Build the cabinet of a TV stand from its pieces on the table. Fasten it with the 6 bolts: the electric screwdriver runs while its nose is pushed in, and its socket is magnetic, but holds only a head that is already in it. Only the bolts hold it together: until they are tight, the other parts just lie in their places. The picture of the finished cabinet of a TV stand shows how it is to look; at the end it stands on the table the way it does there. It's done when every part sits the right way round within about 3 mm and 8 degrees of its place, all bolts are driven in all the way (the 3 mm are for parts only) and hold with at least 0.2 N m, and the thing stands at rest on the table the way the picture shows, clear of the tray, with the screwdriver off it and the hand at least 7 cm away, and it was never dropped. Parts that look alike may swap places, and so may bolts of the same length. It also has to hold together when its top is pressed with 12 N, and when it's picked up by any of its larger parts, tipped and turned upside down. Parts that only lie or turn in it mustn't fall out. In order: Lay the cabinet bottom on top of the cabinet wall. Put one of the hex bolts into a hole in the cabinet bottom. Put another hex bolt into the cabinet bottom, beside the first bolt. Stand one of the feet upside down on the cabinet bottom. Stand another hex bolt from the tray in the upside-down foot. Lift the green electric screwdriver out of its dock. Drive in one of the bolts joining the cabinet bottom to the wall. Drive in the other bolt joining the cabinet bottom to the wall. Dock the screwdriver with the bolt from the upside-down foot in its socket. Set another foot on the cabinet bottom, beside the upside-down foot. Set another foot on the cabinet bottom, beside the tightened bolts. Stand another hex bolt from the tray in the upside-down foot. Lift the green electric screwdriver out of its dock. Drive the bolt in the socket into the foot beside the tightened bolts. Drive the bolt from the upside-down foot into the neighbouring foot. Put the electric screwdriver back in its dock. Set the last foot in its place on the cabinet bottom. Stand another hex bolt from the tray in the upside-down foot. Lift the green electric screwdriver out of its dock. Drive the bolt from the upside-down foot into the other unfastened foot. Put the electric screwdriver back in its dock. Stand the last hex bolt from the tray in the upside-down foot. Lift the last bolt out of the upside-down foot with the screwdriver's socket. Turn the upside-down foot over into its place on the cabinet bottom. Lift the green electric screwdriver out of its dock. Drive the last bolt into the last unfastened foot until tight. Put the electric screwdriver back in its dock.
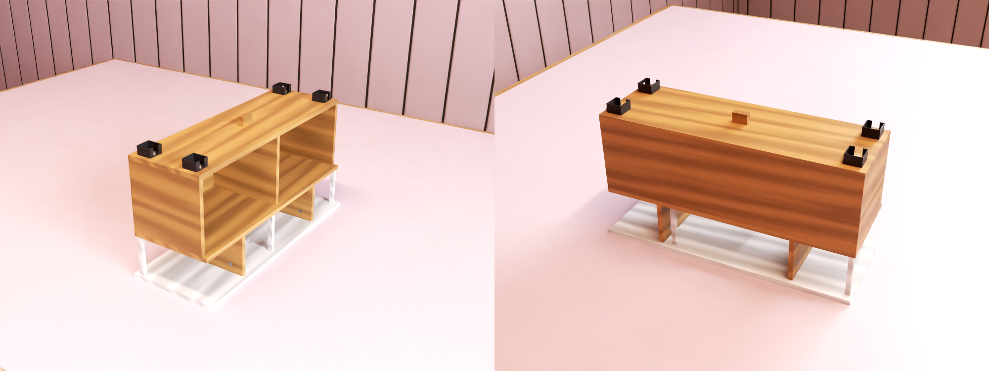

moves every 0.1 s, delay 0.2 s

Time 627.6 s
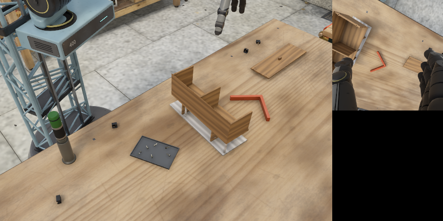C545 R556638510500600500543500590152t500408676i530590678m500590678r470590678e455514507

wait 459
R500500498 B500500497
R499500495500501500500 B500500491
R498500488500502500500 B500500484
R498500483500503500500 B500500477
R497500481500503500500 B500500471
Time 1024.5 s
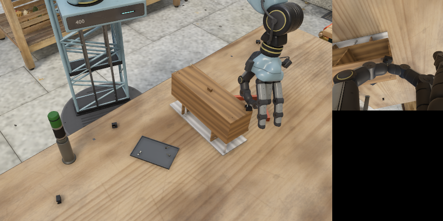C545 R568671432482597484537492407000t500488658i530606671m500509661r470607670e513558526

hold
Rm500495497
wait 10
R500501500501500501500
R500502500503500502500
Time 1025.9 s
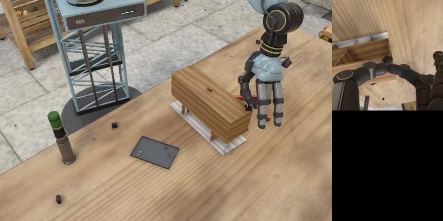C545 R568671432482597484537492407000t500488658i530606671m500509661r470607670e513558526

R500503499504500503500
R499503499504500504500
R500502499504500504500
R500503499504500503500
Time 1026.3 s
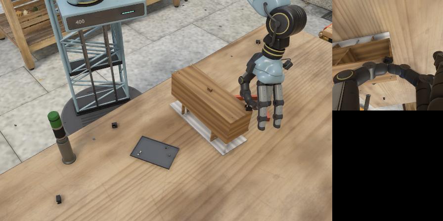C545 R568672432479597489537497407000t500488658i530606671m500509661r470607670e514562523

R500503499504500503500
R499502499504500503500
R500502499503500503500
hold
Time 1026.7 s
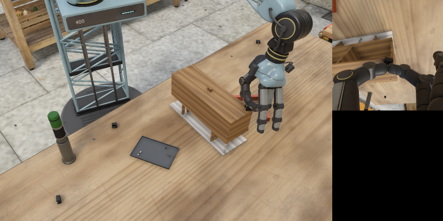C545 R568673432474596494537504407000t500488658i530606671m500509661r470607670e515567519

Rt500501499m500498499
Rt500499500m500500501
Rm500501500
Rt500497500i500507496m500504500r500507496
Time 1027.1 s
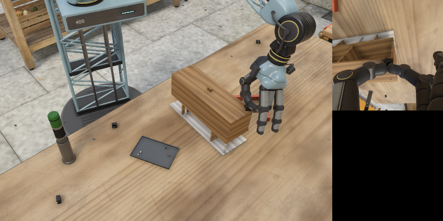C545 R568673432473596495537506407000t500487658i530606671m500509661r470607670e515569518

Rt500495500i500512491m500506499r500512492
Rt500497500i500514490r500513490
Ri500511491r500507494
Ri500508494r500505496
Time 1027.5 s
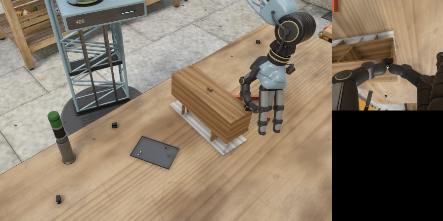C545 R568673432473596495537506407006t500484658i530616664m500514661r470617664e515569518

R500499500i500504496r500503497
R500498499
R500495499r500505496
R500494500i500501499r500508493
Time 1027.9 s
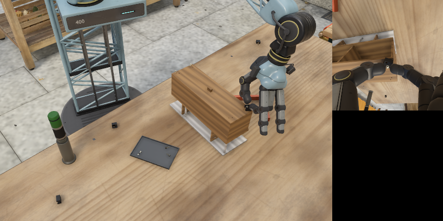C545 R568673432473596495537506407008t500483658i530623658m500515660r470617664e515569517

R500494500r500510491
Rr500505496
Rr500505496
hold
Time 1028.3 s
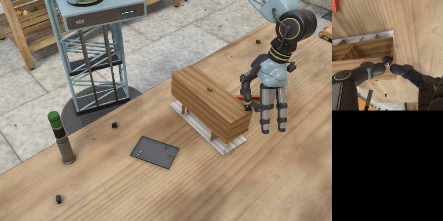C545 R568671431473596495537506407008t500483658i530624657m500515660r470622660e515568518

Rr500501498
Rr500501499
Rr500502498
Rr500505496
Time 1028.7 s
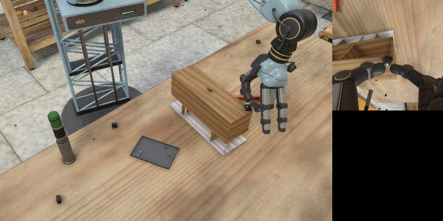C545 R568671431473596495537506407008t500483658i530624657m500515660r470622660e515568518

Rr500504496
Rr500502498
hold
hold
